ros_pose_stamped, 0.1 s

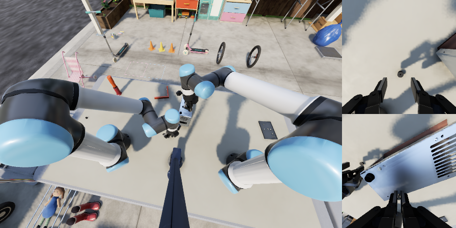R 326 -43 198, -13 -22 -97, 87 -50 0, 6. L 174 54 61, 0 1 -100, 71 -71 0, 50. Camera -95 12 846, 48 9 -87, 18 -98 0
right_pose: {position: {x: 0.3259, y: -0.0435, z: 0.1980}, orientation: {x: 0.859, y: 0.496, z: -0.110, w: 0.062}}
right_gripper: {position: 0.0062}
left_pose: {position: {x: 0.1737, y: 0.0540, z: 0.0610}, orientation: {x: -0.924, y: -0.382, z: -0.002, w: 0.002}}
left_gripper: {position: 0.0503}

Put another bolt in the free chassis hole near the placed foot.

right_pose: {position: {x: 0.3259, y: -0.0435, z: 0.1960}, orientation: {x: 0.859, y: 0.496, z: -0.111, w: 0.061}}
right_gripper: {position: 0.0000}
left_pose: {position: {x: 0.1738, y: 0.0539, z: 0.0610}, orientation: {x: -0.924, y: -0.382, z: -0.002, w: 0.002}}
